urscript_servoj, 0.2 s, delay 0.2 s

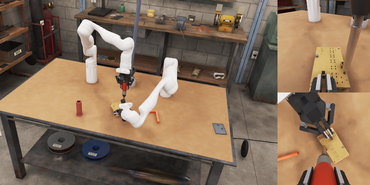R joints 20 49 -61 70 41 84 104, 428 70 228, -1 0 -100, 0 -100 0, 34. L joints -5 85 -46 48 -4 97 124, 484 59 58, -75 -52 -42, -57 82 0, 6. Camera 1915 461 1125, -84 -16 -52, -23 97 8
servoj([0.3411, 0.8511, -1.0702, 1.2213, 0.7218, 1.4603, 1.8223]) # right
rq_move(152) # right
servoj([-0.0866, 1.4881, -0.8084, 0.8364, -0.0618, 1.6979, 2.1690]) # left
rq_move(237) # left

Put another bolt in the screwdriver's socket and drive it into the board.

servoj([0.3408, 0.8472, -1.0711, 1.2283, 0.7202, 1.4569, 1.8178]) # right
rq_move(254) # right
servoj([-0.0872, 1.4903, -0.8051, 0.8429, -0.0581, 1.6857, 2.1696]) # left
rq_move(231) # left
